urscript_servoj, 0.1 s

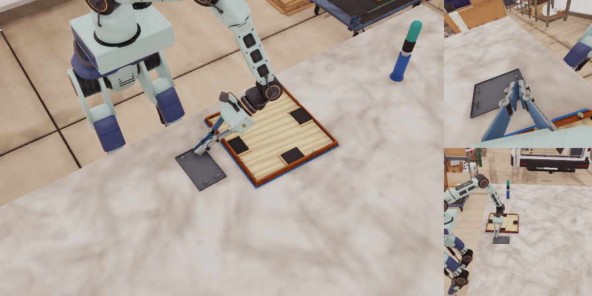R joints -29 66 4 90 -44 75 -17, 437 46 24, -12 -82 -57, -99 15 0, 6. Torso joints 355. Base. Camera 1208 -375 1099, -53 34 -78, 56 83 -1
servoj([-0.5052, 1.1494, 0.0692, 1.5654, -0.7755, 1.3030, -0.3020])
rq_move(244)
set_torso([0.355])
set_base([0.000, 0.000, 0.0000])

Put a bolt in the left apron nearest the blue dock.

servoj([-0.5053, 1.1447, 0.0704, 1.5711, -0.7742, 1.3003, -0.3021])
rq_move(255)
